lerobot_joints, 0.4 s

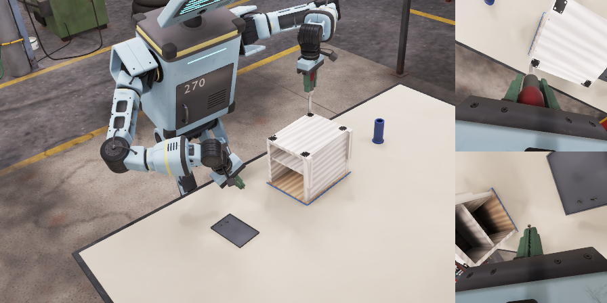R joints 72 43 -68 102 -98 69 58, 460 -129 127, 0 47 -88, -11 -88 -47, 2. L joints 122 64 -93 125 -78 95 76, 375 284 321, -2 0 -100, 26 -96 0, 36. Torso joints 476. Base. Camera 1652 -916 1272, -69 44 -57, 59 80 -10
{"right_j1.pos": 71.9, "right_j2.pos": 43.1, "right_j3.pos": -68.1, "right_j4.pos": 102.3, "right_j5.pos": -98.0, "right_j6.pos": 69.3, "right_j7.pos": 57.5, "right_grip.pos": 1, "left_j1.pos": 121.7, "left_j2.pos": 63.7, "left_j3.pos": -93.1, "left_j4.pos": 124.7, "left_j5.pos": -78.4, "left_j6.pos": 94.7, "left_j7.pos": 76.4, "left_grip.pos": 32, "t1.pos": 475.5, "forward.pos": 0.0, "left.pos": 0.0, "turn_left.pos": 0.0}

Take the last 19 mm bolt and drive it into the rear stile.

{"right_j1.pos": 71.5, "right_j2.pos": 43.6, "right_j3.pos": -66.3, "right_j4.pos": 105.3, "right_j5.pos": -92.8, "right_j6.pos": 64.0, "right_j7.pos": 25.7, "right_grip.pos": 0, "left_j1.pos": 121.2, "left_j2.pos": 63.6, "left_j3.pos": -93.4, "left_j4.pos": 125.0, "left_j5.pos": -79.0, "left_j6.pos": 94.1, "left_j7.pos": 76.6, "left_grip.pos": 23, "t1.pos": 475.3, "forward.pos": 0.0, "left.pos": 0.2, "turn_left.pos": 0.0}
